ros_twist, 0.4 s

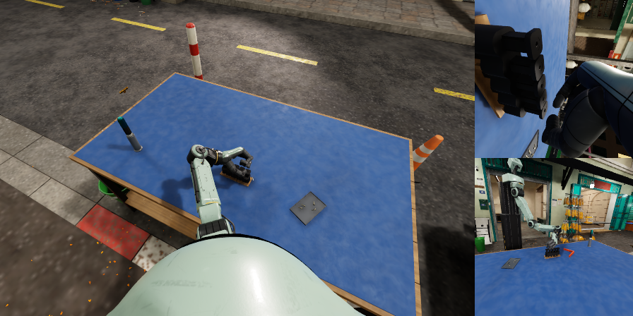R 627 -112 101, -44 -69 -58, 84 -54 0, 6, tips 22 38 129, 24 74 130, 8 52 89, -13 49 80. Base. Camera 104 -7 886, 61 -6 -79, -10 -100 0

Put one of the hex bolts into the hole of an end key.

twist: {linear: {x: 0.001, y: 0.000, z: 0.057}, angular: {x: 0.00, y: 0.00, z: 0.00}}
gripper: {position: 0.005}
thumb: {thumb_x: 0.000, thumb_y: 0.000, thumb_z: 0.000}
index: {index_x: 0.000, index_y: 0.000, index_z: 0.000}
middle: {middle_x: 0.000, middle_y: 0.000, middle_z: 0.000}
ring: {ring_x: 0.000, ring_y: 0.000, ring_z: 0.000}
cmd_vel: {linear: {x: 0.000, y: 0.000}, angular: {z: 0.000}}
